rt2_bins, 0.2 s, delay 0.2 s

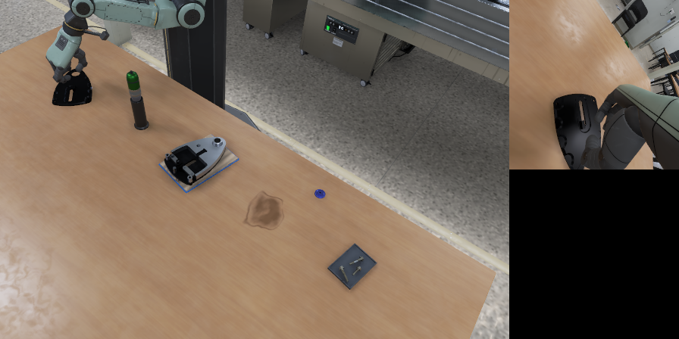R 18 -524 59, -28 8 -96, 36 -91 -18, 14, tips 22 33 129, 23 80 130, 8 52 90, -14 48 79. Base. Camera 1300 -622 998, -52 37 -77, 50 86 7

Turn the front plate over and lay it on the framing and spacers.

0 130 126 125 133 117 155 223 128 128 128 128 128 128 128 128 128 128 128 128 128 128 128
